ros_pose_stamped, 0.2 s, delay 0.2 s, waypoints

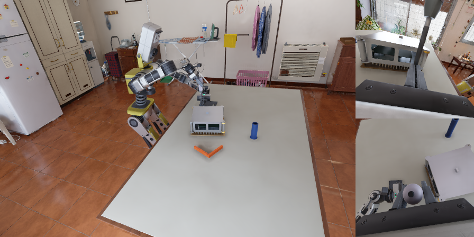R 460 55 262, 58 5 -81, 9 -100 0, 35. L 450 64 86, 0 -99 -10, -100 0 0, 2. Base. Camera 768 -1410 873, -29 80 -52, 95 29 -9
right_pose: {position: {x: 0.4602, y: 0.0551, z: 0.2624}, orientation: {x: -0.952, y: -0.042, z: -0.305, w: 0.011}}
right_gripper: {position: 0.0346}
left_pose: {position: {x: 0.4498, y: 0.0641, z: 0.0855}, orientation: {x: 0.525, y: -0.525, z: 0.472, w: 0.476}}
left_gripper: {position: 0.0020}
base: {forward: 0.0000, left: 0.0000, turn_left: 0.000}

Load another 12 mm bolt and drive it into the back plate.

right_pose: {position: {x: 0.4597, y: 0.0554, z: 0.2619}, orientation: {x: -0.952, y: -0.042, z: -0.303, w: 0.011}}
right_gripper: {position: 0.0148}
left_pose: {position: {x: 0.4502, y: 0.0640, z: 0.0870}, orientation: {x: 0.524, y: -0.524, z: 0.474, w: 0.477}}
left_gripper: {position: 0.0101}
